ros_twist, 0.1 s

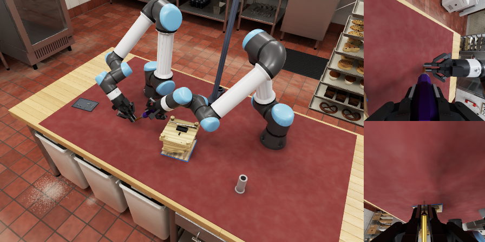R 421 -314 99, -1 64 -77, -100 0 1, 12. L 420 -177 208, 1 -71 -71, 0 -71 71, 30. Camera 1221 484 1143, -62 -36 -70, -52 86 2

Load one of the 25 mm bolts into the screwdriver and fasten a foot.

right_twist: {linear: {x: -0.005, y: -0.031, z: 0.025}, angular: {x: 0.00, y: 0.00, z: 0.00}}
right_gripper: {position: 0.012}
left_twist: {linear: {x: 0.001, y: 0.027, z: 0.034}, angular: {x: 0.00, y: 0.00, z: 0.00}}
left_gripper: {position: 0.020}
